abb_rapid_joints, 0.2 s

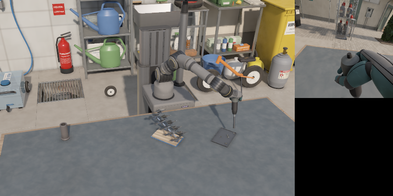R joints 1 40 24 61 36 77 -44, 492 258 972, -49 27 -83, 42 91 4, 2, tips 13 28 103, 17 45 104, 3 41 103. Torso joints 430. Base. Camera 1742 -602 1843, -82 24 -52, 27 96 1
MoveAbsJ [1.2,40.3,23.8,61.2,36.3,77.3,-44.4], vmax, fine, tool0;
g_MoveTo 2.3;
Set_thumb [13.1,27.9,103.4];
Set_index [17.4,44.7,104.2];
Set_middle [3.4,40.9,102.6];
Set_torso [429.7];
Set_base [0.0,0.0,0.0];

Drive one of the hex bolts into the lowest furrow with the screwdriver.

MoveAbsJ [0.8,40.4,23.8,60.2,31.5,80.3,-53.3], vmax, fine, tool0;
g_MoveTo 0.0;
Set_thumb [13.7,30.9,102.4];
Set_index [17.6,42.6,103.7];
Set_middle [4.3,40.0,101.4];
Set_base [0.0,0.1,0.0];
